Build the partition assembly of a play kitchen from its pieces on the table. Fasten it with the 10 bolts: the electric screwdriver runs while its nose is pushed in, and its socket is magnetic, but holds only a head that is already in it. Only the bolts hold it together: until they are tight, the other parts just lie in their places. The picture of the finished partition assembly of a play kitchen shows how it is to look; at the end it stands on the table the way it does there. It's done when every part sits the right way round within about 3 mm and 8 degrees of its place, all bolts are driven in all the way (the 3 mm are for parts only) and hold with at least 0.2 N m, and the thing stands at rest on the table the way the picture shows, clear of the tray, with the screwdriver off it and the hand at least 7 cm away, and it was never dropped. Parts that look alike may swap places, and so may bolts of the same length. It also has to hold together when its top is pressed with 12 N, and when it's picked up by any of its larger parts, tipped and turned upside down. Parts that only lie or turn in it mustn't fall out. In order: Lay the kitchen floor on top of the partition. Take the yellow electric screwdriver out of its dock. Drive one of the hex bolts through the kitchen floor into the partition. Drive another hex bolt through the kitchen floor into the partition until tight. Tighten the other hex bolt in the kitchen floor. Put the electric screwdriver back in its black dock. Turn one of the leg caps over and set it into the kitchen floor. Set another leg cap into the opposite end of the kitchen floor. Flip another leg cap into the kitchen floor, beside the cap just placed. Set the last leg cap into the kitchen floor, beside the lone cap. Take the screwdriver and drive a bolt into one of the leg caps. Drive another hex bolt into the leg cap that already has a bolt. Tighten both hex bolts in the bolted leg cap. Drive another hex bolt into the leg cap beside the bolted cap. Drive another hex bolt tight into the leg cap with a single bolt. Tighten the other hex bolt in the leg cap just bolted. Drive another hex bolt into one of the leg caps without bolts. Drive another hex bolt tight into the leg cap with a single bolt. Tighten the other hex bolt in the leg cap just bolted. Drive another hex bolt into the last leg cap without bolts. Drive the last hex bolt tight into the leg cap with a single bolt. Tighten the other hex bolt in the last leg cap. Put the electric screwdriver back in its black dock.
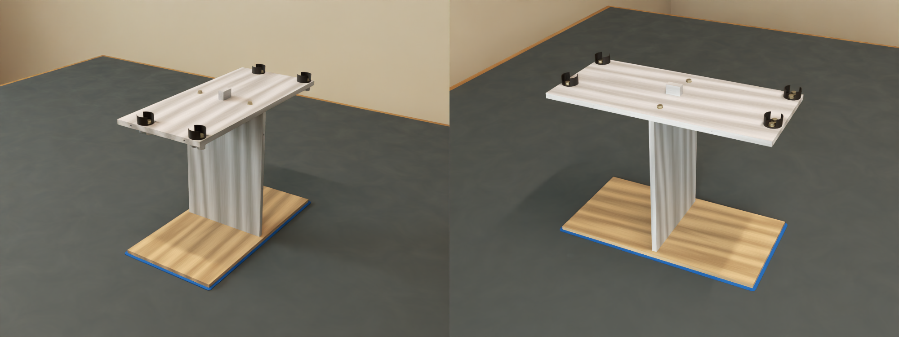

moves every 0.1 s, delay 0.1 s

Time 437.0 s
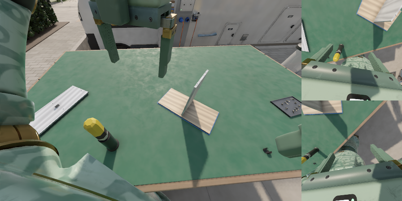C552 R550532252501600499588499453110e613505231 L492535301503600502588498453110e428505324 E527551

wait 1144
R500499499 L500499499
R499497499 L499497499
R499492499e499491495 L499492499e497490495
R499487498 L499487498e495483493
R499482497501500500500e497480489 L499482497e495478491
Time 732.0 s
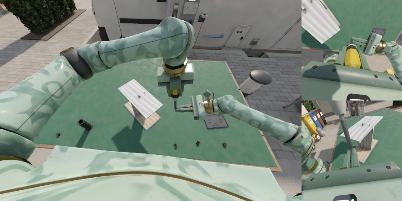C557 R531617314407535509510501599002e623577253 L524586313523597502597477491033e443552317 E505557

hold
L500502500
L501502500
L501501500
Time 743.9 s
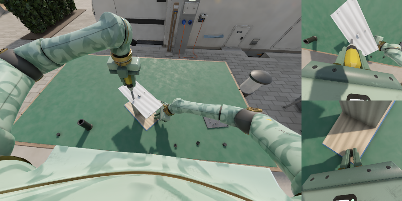C557 R507668325443582506511500599010e587586285 L475590330502600504600498491033e406549310 E505557

L500499498
L500500498e501504500
L500501498
L500501499
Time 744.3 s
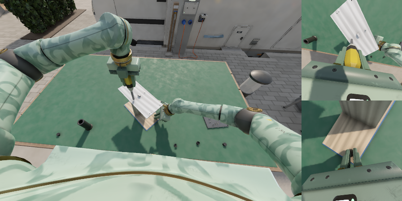C557 R507667325443582506511500599010e588586285 L475591330502600504600498491033e406550310 E505557

hold
hold
L500498501
L501498501
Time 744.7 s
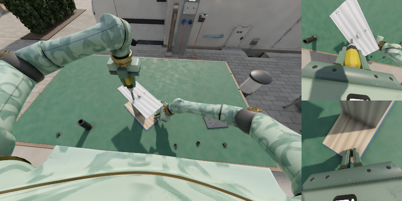C557 R507667325443582506511500599010e588586285 L475591330502600504600498491033e406550310 E505557

hold
L501499499
L500499498
L499499499
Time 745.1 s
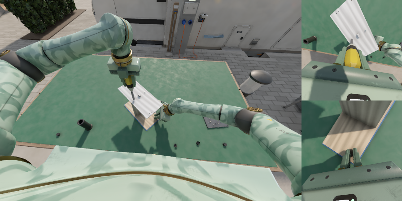C557 R507667325443582506511500599010e588586285 L475591330502600504600498491033e406550310 E505557

hold
L499500500
L500500499
L501500499
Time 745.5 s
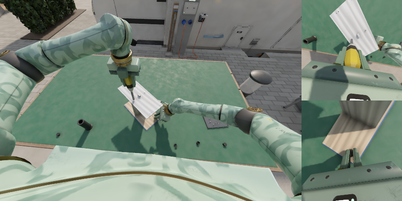C557 R507667325443582506511500599010e588586285 L475591330502600504600498491033e406550310 E505557

L501501499
hold
hold
hold
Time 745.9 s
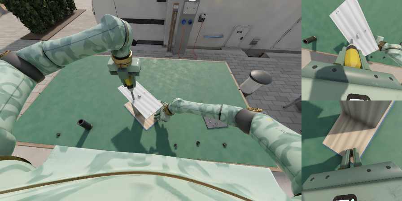C557 R507667325443582506511500599010e587586285 L475591330502600504600498491033e406550310 E505557

hold
hold
hold
L500501500
